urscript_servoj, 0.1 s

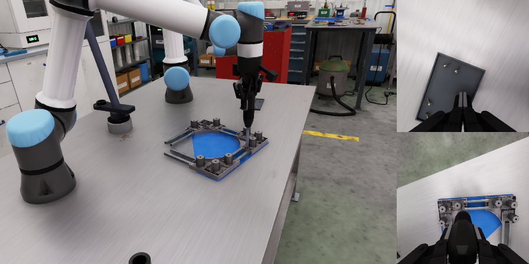R joints 29 22 87 110 89 49, 549 2 947, 0 1 -100, -34 -94 -1, 34. L joints -28 -1 143 142 87 -92, 423 448 799, 4 -5 -100, -90 -44 -1, 0. Camera 791 -895 1283, -39 81 -43, 91 41 -4
servoj([0.4975, 0.3850, 1.5245, 1.9168, 1.5581, 0.8467]) # right
rq_move(154) # right
servoj([-0.4879, -0.0237, 2.5040, 2.4826, 1.5178, -1.6027]) # left
rq_move(255) # left

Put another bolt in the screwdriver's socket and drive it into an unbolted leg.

servoj([0.4971, 0.3886, 1.5309, 1.9228, 1.5545, 0.8463]) # right
rq_move(182) # right
rq_move(254) # left
